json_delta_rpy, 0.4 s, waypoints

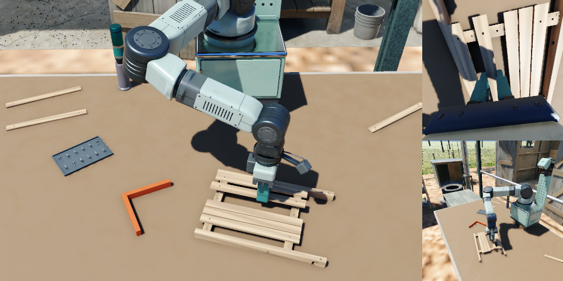R 446 44 46, 0 0 -100, 96 -28 0, 21. Camera 1209 -91 915, -74 0 -67, 1 100 0

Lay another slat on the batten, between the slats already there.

{"arm": {"position": {"x": -0.1, "y": -0.3, "z": -2.8}, "rotation": {"roll": 0.0, "pitch": 0.0, "yaw": 0.2}, "grip": 0.12}}
